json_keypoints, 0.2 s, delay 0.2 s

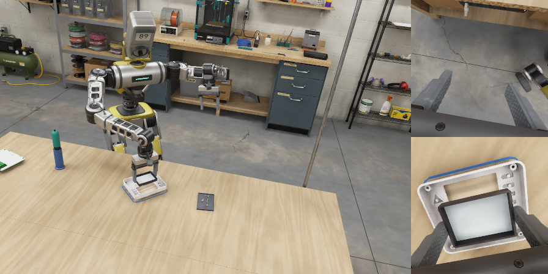R 577 -183 76, -1 0 -100, 5 -100 0, 93. L 381 281 265, 21 0 -98, -72 -67 -16, 77. Base. Camera 1761 -701 1036, -71 50 -49, 53 84 9
{"right": {"points": [577.6, -182.6, 196.3, 573.5, -126.6, 76.1, 579.5, -239.5, 76.5]}, "left": {"points": [354.9, 281.0, 382.2, 345.2, 248.6, 257.2, 415.8, 313.9, 272.8]}, "base": [0.0, 0.0, 0.000]}

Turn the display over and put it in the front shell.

{"right": {"points": [594.0, -176.0, 179.3, 591.4, -124.4, 58.9, 596.9, -229.3, 59.6]}, "left": {"points": [354.7, 281.2, 382.1, 345.0, 248.8, 257.1, 415.6, 314.1, 272.7]}}
